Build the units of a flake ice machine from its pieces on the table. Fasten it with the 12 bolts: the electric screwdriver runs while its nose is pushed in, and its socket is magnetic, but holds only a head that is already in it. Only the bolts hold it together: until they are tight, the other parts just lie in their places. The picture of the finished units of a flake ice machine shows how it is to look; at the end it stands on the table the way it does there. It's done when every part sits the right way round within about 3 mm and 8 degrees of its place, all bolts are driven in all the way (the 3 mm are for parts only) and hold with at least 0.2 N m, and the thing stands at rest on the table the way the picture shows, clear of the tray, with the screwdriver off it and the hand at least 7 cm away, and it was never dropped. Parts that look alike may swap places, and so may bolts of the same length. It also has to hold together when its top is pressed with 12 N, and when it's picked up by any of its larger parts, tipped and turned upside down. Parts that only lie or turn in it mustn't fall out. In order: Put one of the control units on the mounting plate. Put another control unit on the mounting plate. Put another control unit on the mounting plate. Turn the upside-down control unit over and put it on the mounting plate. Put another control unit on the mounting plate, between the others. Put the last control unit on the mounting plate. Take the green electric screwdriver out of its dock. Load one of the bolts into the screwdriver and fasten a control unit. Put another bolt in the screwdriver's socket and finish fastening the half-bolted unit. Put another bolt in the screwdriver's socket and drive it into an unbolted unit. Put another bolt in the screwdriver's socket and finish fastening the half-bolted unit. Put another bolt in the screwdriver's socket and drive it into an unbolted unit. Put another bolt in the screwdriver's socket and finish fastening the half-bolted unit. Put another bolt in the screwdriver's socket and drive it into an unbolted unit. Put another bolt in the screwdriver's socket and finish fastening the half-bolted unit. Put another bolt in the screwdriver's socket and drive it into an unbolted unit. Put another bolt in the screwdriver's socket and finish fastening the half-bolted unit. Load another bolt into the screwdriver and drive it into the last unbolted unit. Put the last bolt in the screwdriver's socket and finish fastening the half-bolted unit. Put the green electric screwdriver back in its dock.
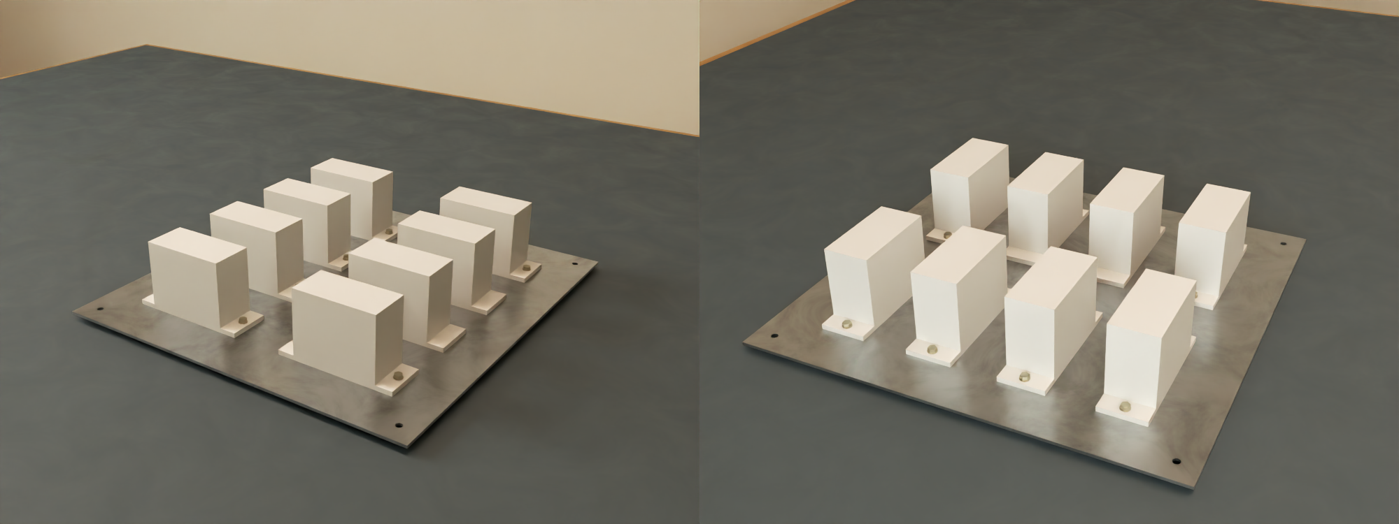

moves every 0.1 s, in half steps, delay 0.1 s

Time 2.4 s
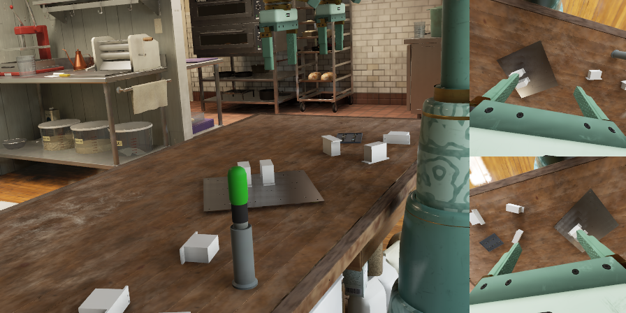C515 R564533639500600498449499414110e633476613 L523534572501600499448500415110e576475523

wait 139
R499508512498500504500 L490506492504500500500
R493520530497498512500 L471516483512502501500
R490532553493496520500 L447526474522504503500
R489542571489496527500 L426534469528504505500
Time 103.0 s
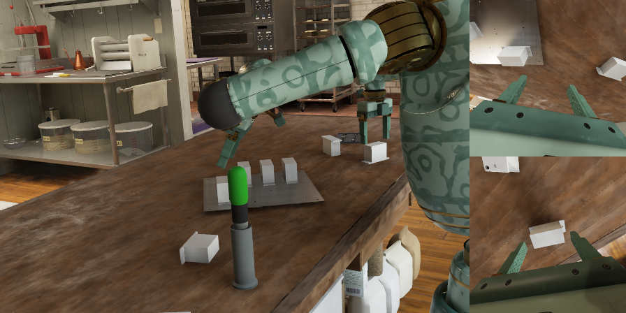C515 R603609667502600502584498554087e662543627 L485587563458591509480500402081e490540488

R498546496
R498530498
R498514498
hold
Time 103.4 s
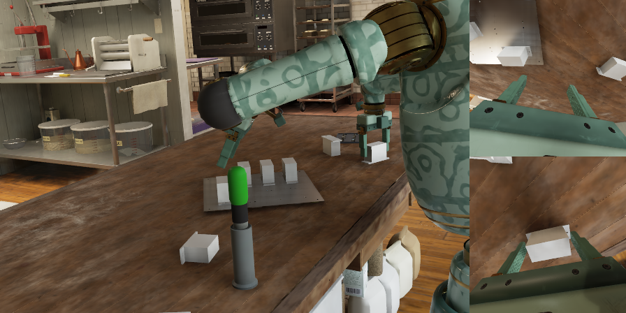C515 R602618666502600502584498554087e659548625 L485587563458591509480500402081e490540488

hold
R502498500500500500460
R502498500500500500460
R500498500500500500460
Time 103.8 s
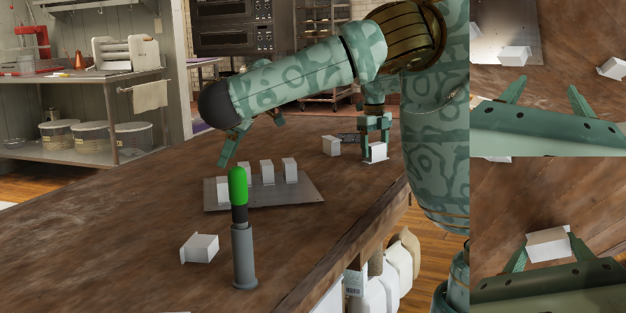C515 R603618667502600502584498554066e659548625 L485587563458591509480500402081e490540488

R500500500500500500490
R500498500500500500490
R500492500500500502490
R502484500
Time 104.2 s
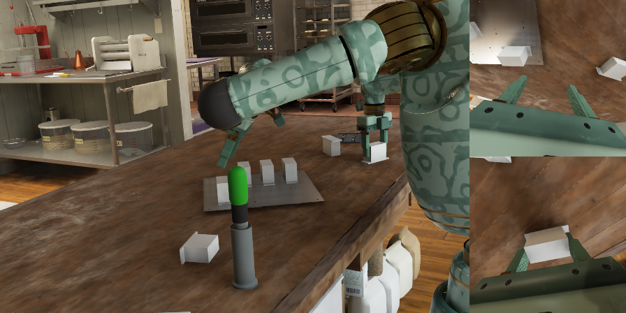C515 R602618667502600502584498554066e659548625 L485587563458591508480500402081e490540488

R502474500500500500500
R502468498
R500466498
R500472500
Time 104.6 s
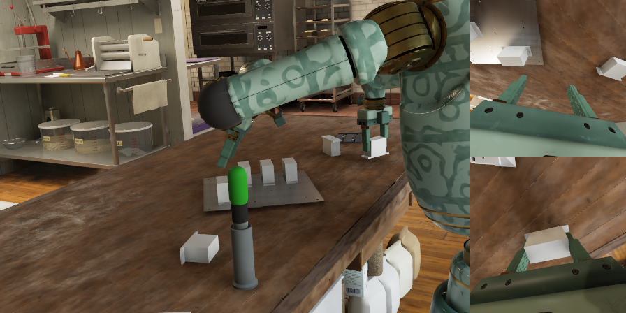C515 R603613666501600502584498554066e661546626 L485587563458591508480500402081e490540488

hold
hold
hold
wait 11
R496490494500496500500 L502500492
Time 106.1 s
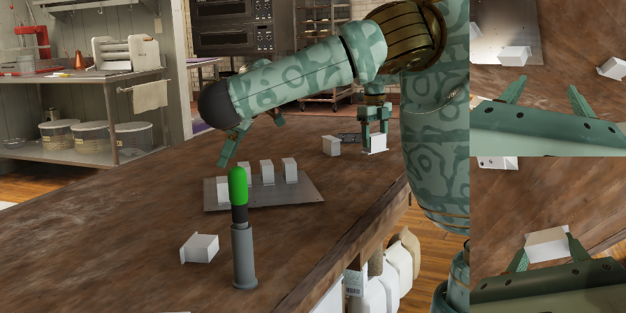C515 R603610667501600502584498554066e661545627 L485587563458591508480500402081e490540488

R487472487500492500500 L503502478500500498500
R473458471500484500500 L506502466498500492500
R452454450500476500500 L508500464497500482500
R435460433500470500500 L510500467495500476500
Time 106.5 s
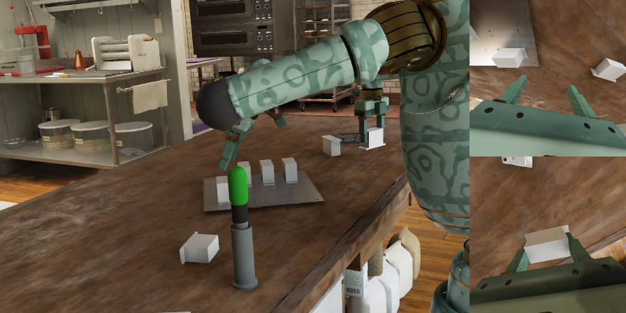C515 R597603661501600502578498563066e660543627 L486587557464593508479500402081e489539482

R428466425500466500500 L511502471495500478500
R428474423500466500500 L507500476495500482500
R428480421500466500500 L507498482497500486500
R426482419500466500500e442492495 L503498488498500490500
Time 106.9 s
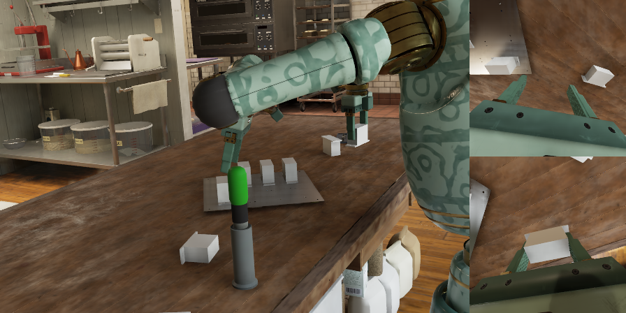C515 R583598647501600503562497578066e654542627 L488588552476597505479500402081e489538479

R424484420498468500500 L502500494
R422484420498468500500
R424490420500466500500
R426494419502466500500
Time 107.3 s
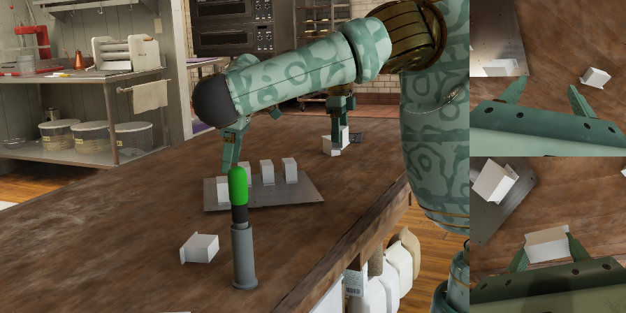C515 R567595630501600502541498591066e640541625 L488588551479598504479499402081e489537478

R426500419500466500500
R426506421500468500500
R426512419500468502500
R428520419500466502500
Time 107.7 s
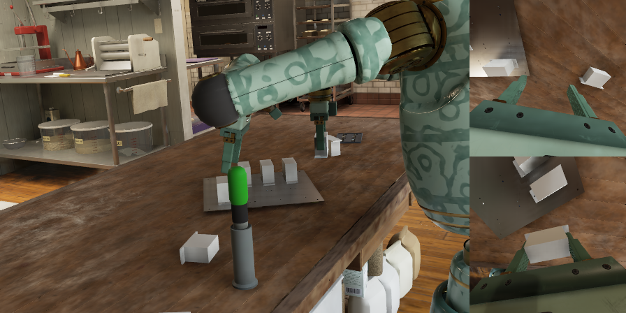C515 R549597611500600503514497599066e620543616 L488588551479598504479499402081e489537478

R432530423500466502500
R439540431500472502500
R451548444502484502500
R464552462502492502500
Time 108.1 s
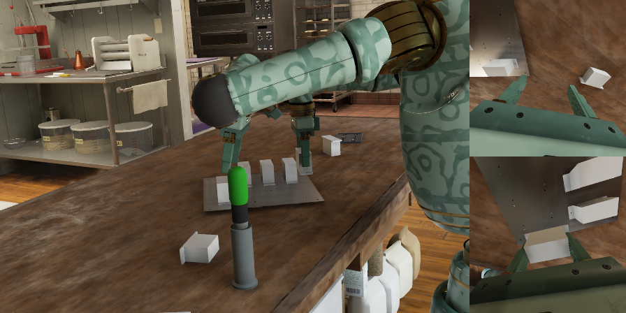C515 R536605597500600503494497600066e607547603 L488588551479598504479499402081e489537478

R481550479
R494538492
R500520498
hold
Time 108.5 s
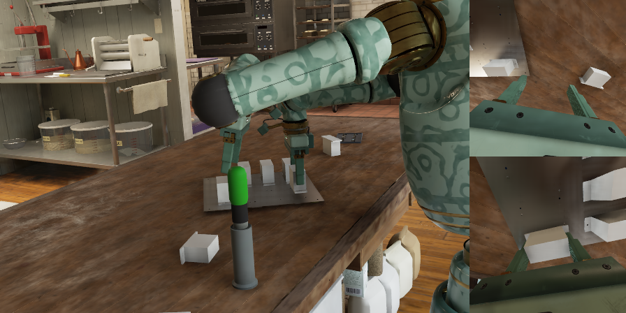C515 R533613594499600504493496600066e604550598 L488588551479598504479499402081e489537478

hold
hold
hold
hold
R500498500
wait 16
R498502498
